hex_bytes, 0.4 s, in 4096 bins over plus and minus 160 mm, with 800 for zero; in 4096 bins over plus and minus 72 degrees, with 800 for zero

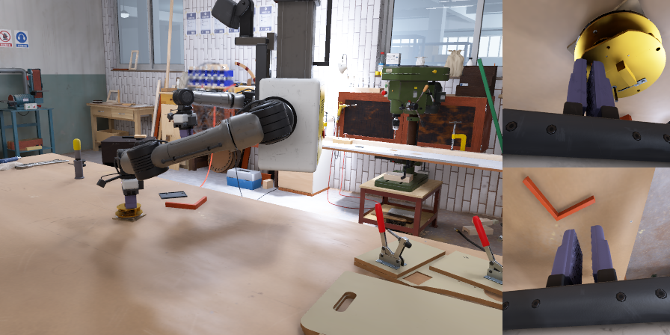R -270 293 1849, 7 100 -4, 53 0 85, 14. L -438 495 1551, 1 100 0, -34 0 94, 5. Base. Camera 557, 0 22 98, 100 -1 0

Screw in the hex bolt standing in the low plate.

800800800800800800D9E7FC80B800801804869C8F800800800
